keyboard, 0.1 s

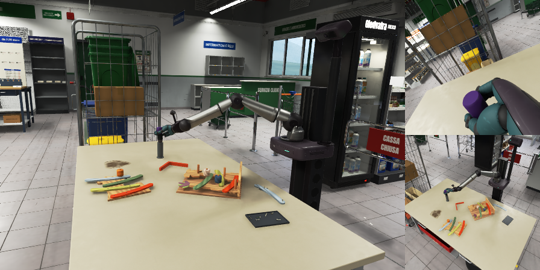R -293 405 1819, -89 46 -4, -5 0 100, 7, tips 16 39 122, 23 61 124, 6 62 123, -10 43 56, -22 41 51. Base. Camera 573, 1 22 98, 100 -3 0

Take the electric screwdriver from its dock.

> x7 thumb 0 3 0 index 0 -2 0
